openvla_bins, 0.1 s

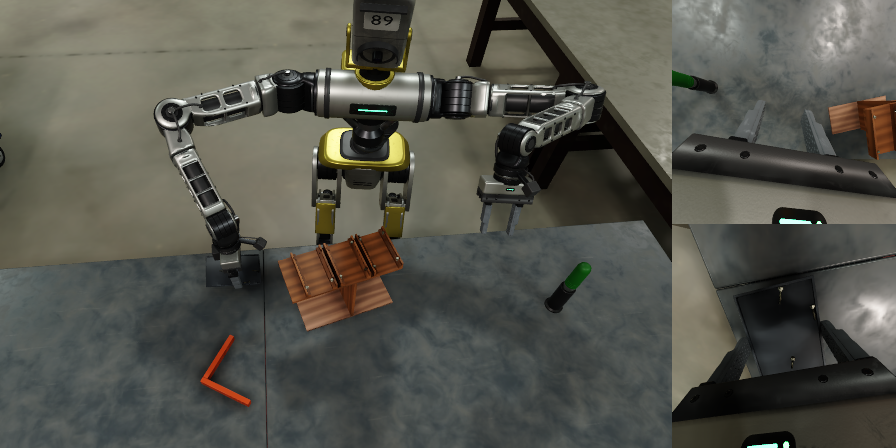R -274 122 1266, 0 57 82, 17 81 -57, 96. L 370 11 1050, -4 89 45, -100 -5 0, 50. Base. Camera 1880, 3 -62 -78

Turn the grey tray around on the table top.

133 129 128 130 116 111 198 128 128 128 128 128 128 116 128 128 128
